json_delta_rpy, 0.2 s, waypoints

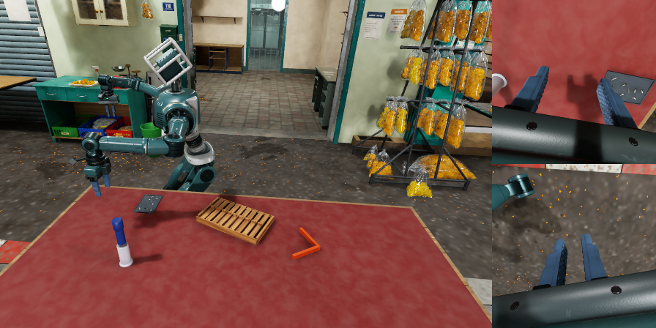R 400 -250 1035, 0 0 -100, 99 -13 0, 20. L 408 506 960, 0 0 -100, -41 -91 0, 62. Base. Camera 203 1649 1625, -31 -83 -47, -94 33 3

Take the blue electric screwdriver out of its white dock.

{"right": {"position": {"x": 0.1, "y": 0.0, "z": -0.1}}, "left": {"position": {"x": -14.2, "y": 46.9, "z": 10.0}, "rotation": {"roll": 0.0, "pitch": 0.0, "yaw": 11.0}}}
